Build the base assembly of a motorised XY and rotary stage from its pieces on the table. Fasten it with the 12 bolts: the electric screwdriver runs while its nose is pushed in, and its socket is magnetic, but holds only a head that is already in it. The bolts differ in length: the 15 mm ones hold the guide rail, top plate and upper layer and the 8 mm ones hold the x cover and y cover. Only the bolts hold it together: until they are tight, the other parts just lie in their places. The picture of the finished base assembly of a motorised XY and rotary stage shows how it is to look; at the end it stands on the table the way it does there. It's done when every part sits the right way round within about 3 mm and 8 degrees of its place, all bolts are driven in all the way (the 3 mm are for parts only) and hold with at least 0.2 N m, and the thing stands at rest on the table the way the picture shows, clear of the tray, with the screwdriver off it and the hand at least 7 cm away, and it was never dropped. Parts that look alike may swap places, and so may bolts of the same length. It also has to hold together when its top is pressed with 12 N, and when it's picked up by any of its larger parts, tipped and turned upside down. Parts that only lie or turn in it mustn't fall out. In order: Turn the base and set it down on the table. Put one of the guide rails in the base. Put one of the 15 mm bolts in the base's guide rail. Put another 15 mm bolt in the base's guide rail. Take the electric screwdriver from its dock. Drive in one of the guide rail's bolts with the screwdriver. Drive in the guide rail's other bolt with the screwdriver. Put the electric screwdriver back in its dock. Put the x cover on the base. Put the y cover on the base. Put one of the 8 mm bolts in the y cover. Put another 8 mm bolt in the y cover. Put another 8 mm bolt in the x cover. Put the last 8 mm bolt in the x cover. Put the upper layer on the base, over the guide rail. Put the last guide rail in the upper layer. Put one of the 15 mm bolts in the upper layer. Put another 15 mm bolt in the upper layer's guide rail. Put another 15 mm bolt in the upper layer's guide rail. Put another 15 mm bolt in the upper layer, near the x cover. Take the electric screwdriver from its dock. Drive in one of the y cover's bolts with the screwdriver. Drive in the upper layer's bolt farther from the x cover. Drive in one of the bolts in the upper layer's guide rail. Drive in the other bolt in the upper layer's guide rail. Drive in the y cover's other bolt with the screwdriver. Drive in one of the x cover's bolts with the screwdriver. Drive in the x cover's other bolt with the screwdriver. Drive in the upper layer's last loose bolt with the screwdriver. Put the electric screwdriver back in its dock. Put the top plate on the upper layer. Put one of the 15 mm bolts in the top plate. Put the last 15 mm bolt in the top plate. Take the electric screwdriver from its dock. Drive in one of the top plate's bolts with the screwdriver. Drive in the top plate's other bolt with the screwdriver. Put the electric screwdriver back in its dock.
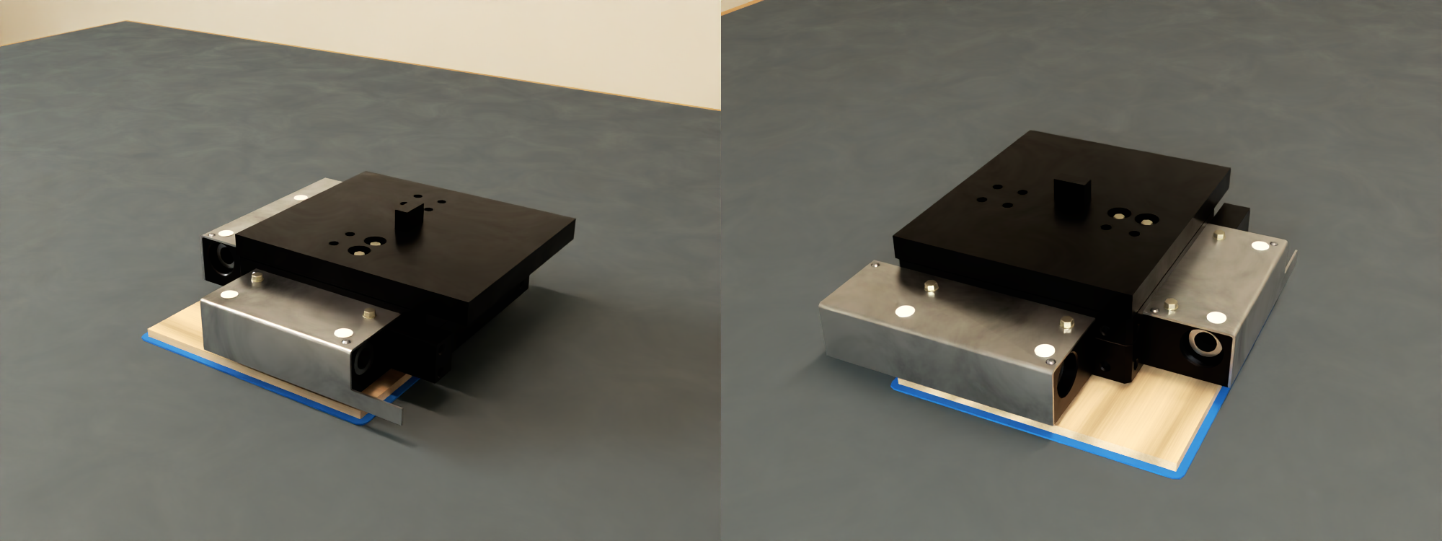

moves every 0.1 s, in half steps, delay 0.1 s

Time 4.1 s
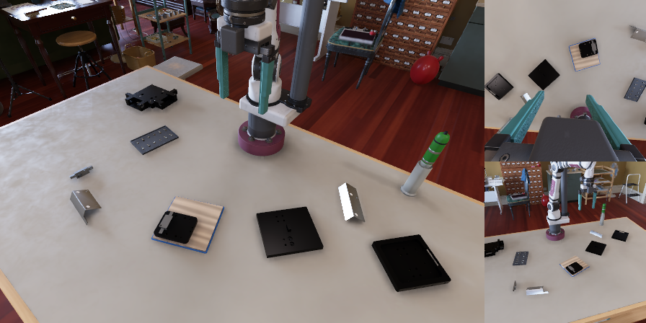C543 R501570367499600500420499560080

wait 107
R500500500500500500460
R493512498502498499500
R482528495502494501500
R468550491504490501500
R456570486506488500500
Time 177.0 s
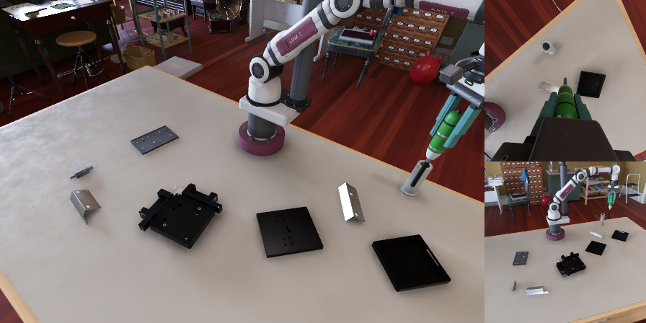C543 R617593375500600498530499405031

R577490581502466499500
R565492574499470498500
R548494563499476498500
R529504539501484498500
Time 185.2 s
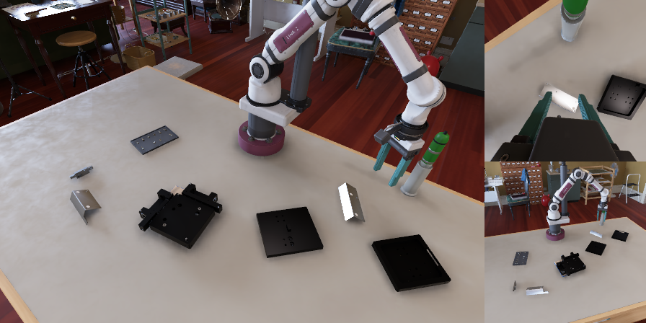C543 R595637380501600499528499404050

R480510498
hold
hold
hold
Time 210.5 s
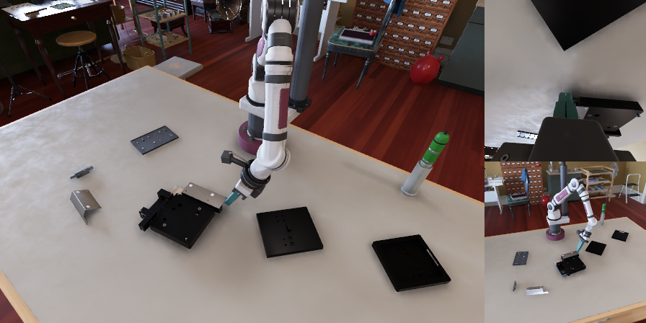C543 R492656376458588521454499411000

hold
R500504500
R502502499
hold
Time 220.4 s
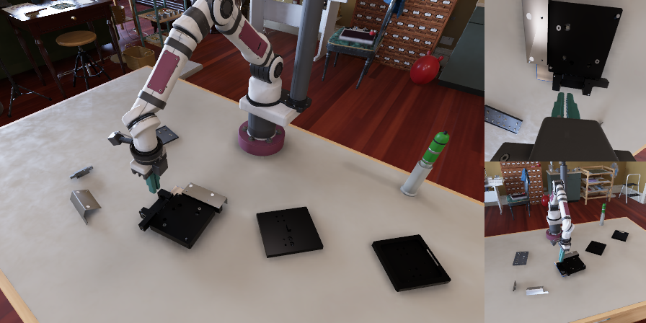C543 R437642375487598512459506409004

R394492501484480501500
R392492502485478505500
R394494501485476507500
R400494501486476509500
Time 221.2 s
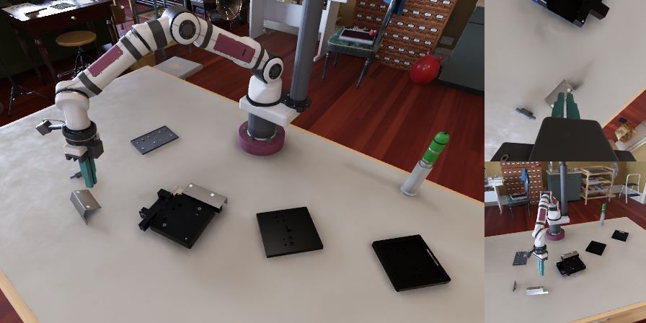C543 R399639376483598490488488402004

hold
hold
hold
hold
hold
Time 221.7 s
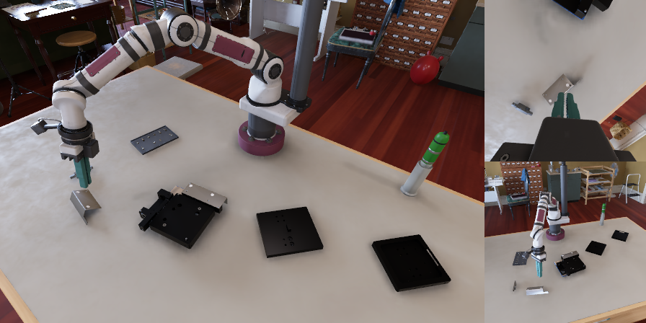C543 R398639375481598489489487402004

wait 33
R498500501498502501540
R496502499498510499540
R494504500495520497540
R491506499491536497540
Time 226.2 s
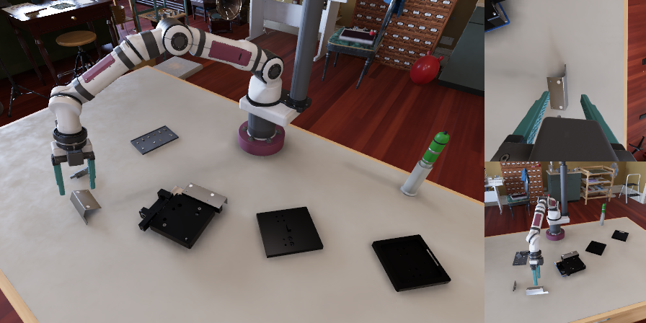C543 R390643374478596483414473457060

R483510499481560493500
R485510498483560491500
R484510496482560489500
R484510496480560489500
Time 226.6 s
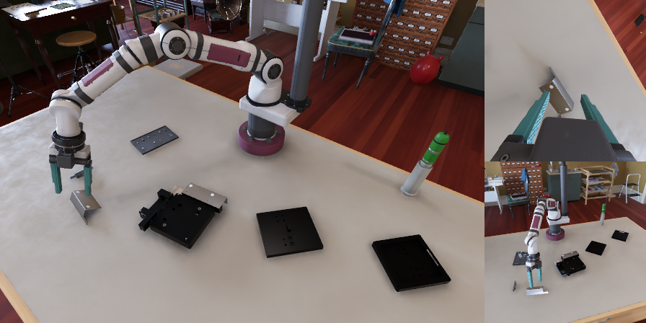C543 R386646374476595480403476503060

R484510496480560489500
R484512496480560489500
R484510496480558489500
R484510496480556489500
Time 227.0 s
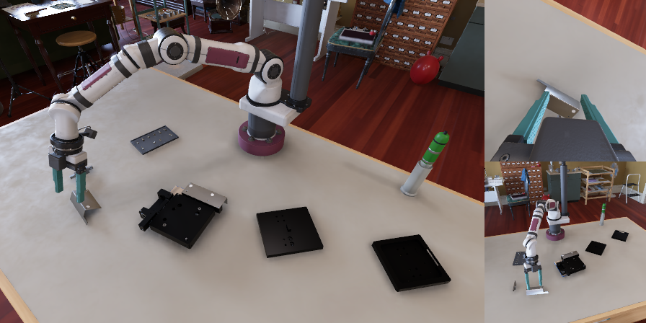C543 R383648373474594477413488547060

R487510498483550491500
R491506499487538491500
R493504498492524494500
R496502499495512497500
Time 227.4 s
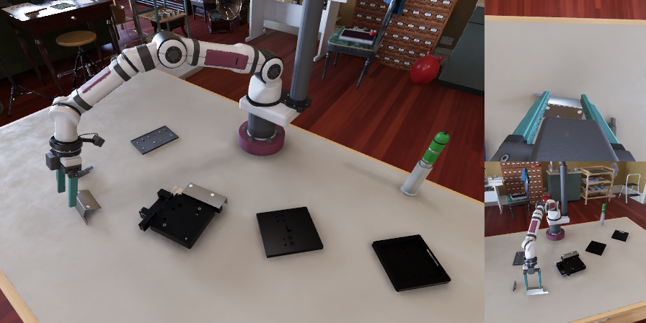C543 R381650373473593475430499571060

hold
hold
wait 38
R500502500
R502514501
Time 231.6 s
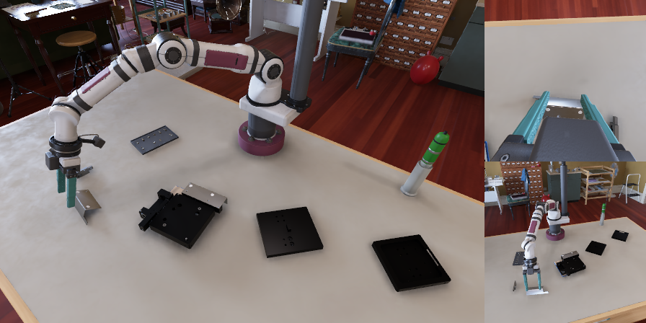C543 R381650373473593475431500572060

R504526501
R502534501
R503534503501500502500
R501528502
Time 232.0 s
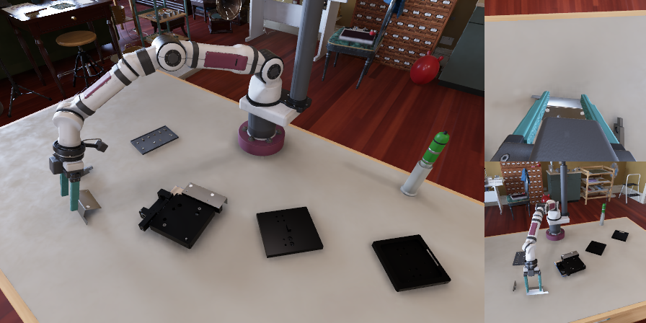C543 R381656374472593475431499572060

R499522496
R496516495
R495512497
R496508499
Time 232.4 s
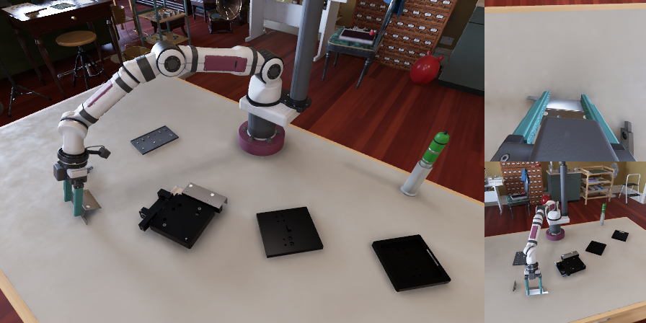C543 R381660373472593475431499572060

hold
R500500500
hold
hold
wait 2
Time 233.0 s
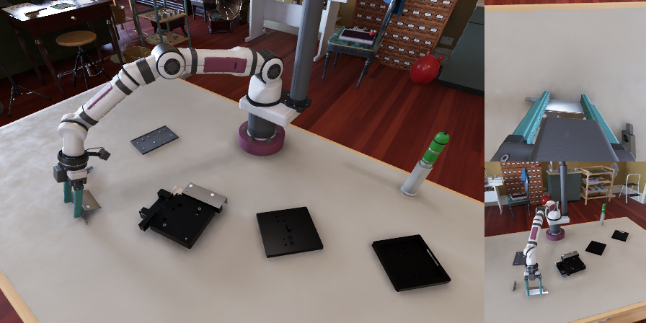C543 R381661373472593475431499572060

R502500501
R506500505
R509500508
R512500513
R515502514
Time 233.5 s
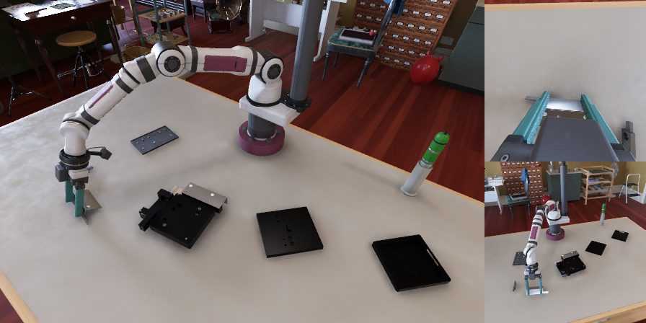C543 R382661374472592475431499572060

R517502514
R517500516
R518500518
R517500516
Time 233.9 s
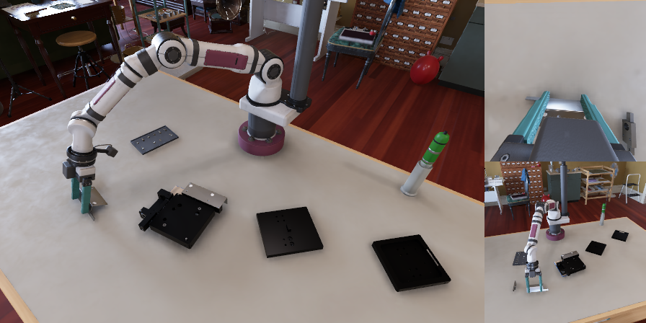C543 R386661377472592475431499572060

R515500514
R510500512
R504500507
hold
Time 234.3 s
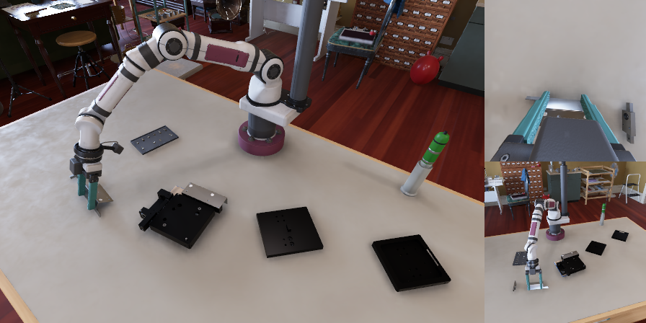C543 R388661380472592475431499572060

hold
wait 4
R499498498
R496496495
R496480495
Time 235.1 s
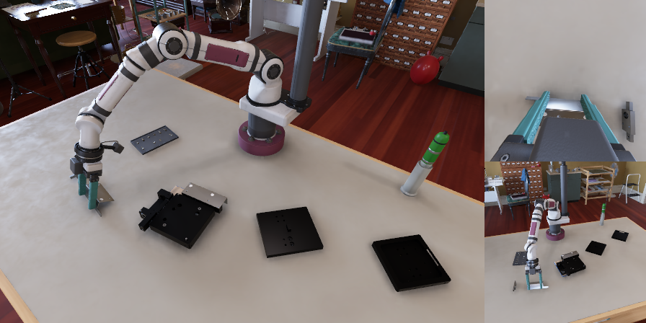C543 R388660379472593475431499572060

R499462498499502498460
R508460498499516490460
R513470494496534480460
R515482489496546474461
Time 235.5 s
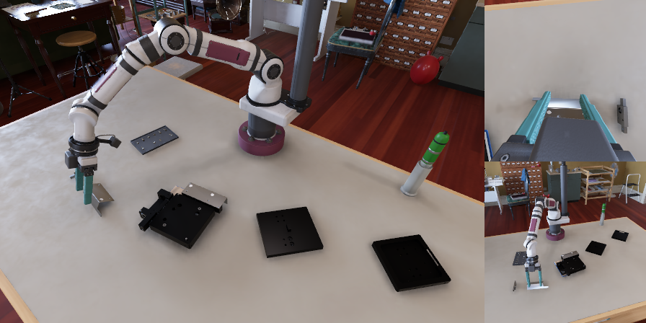C543 R389653379476594477441505580041

R517490488498552473500
R517494488501556475500
R517494488501558475500
R517494488501558477500
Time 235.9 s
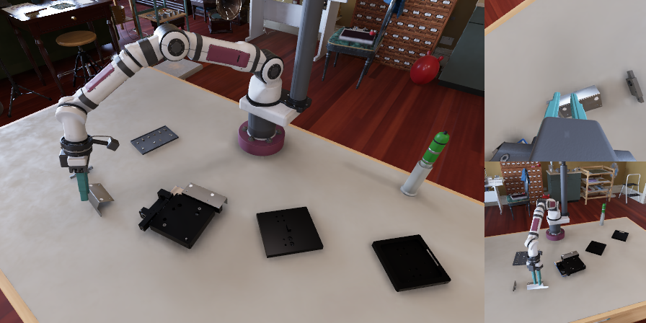C543 R393651376486598484479513597020

R517496488504558480500
R517496488507558483506
R517496488508558485515
R517496488507560488500
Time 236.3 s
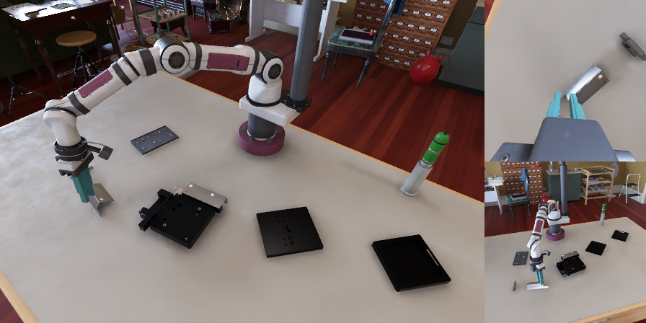C543 R397650374494600492524509597016

R518494490507560488500
R515494489507556489488
R514496490506552494500
R510498493505542496500
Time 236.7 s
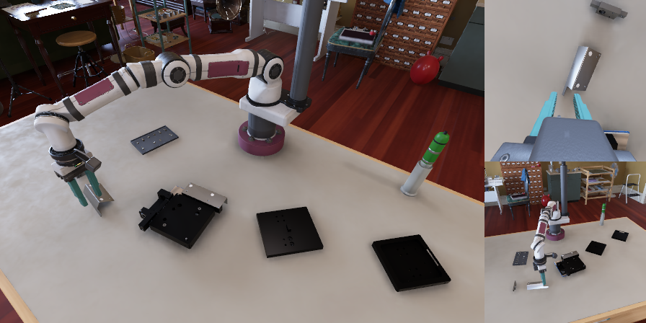C543 R401649371499600498562502578031

R507498496503528497500
R504498499501514498500
hold
R500500500
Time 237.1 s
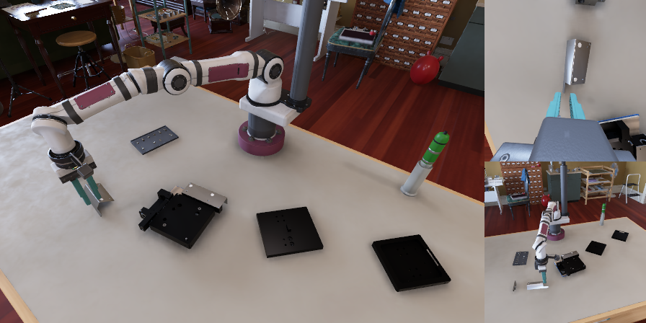C543 R402648371501600500572499569016

hold
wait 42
R500506500
R498520501
R498534501501500502500
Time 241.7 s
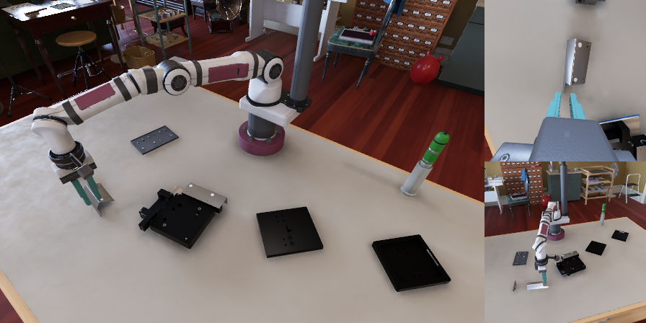C543 R402650371501600500572499569016

R498544501
R500542500
R499532498
R500524500
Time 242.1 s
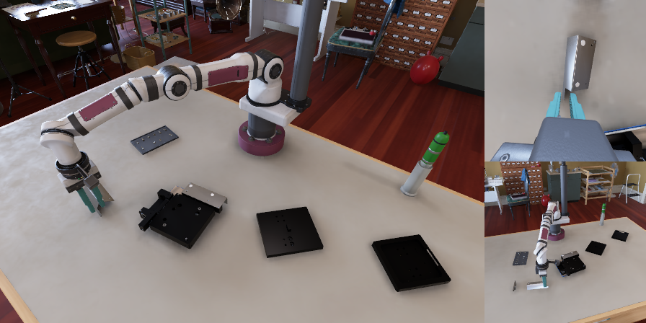C543 R402659371500600500572500569016

R500520500
R500516500
R499510498
hold
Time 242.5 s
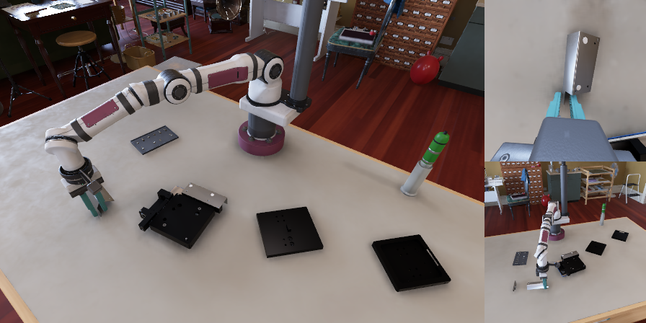C543 R402662371500600500572500569016

hold
R500500500500500500484
hold
hold
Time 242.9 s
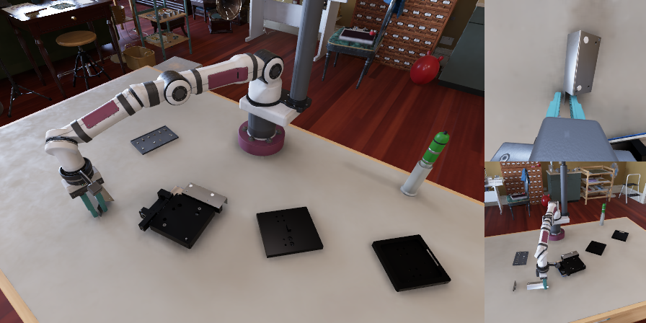C543 R402662371500600500572500569001

hold
R500500500
hold
hold
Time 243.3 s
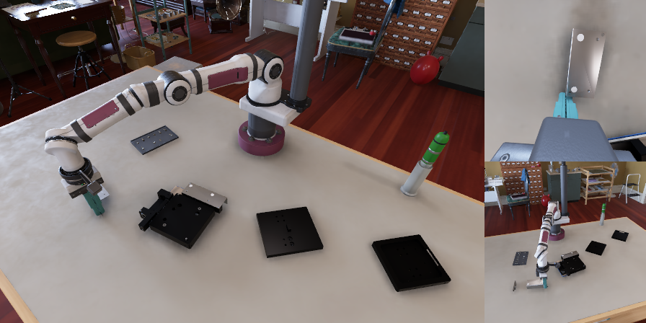C543 R402662371500600500572500570000

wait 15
R500488500
R500472500
R506466498500510500500
R515472495500522500500
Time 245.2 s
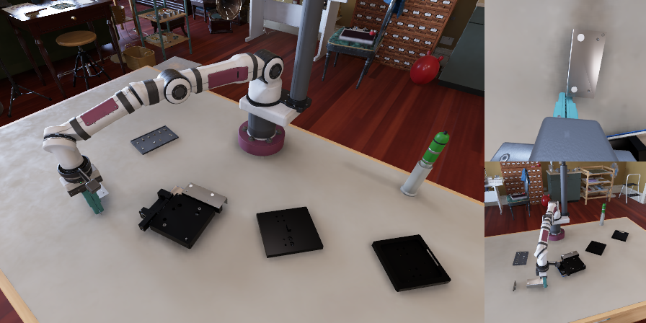C543 R402658371500600500573500569000

R528478489502536499500
R538484486502548499500
R540488488500556500500
R540490488500560500500
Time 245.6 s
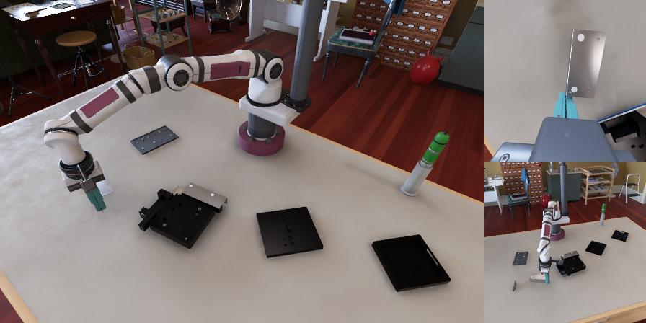C543 R408654368500600500590500545000

R542490487499560498500
R544490487499560498500
R543490489500560500500
R543490489502560499500
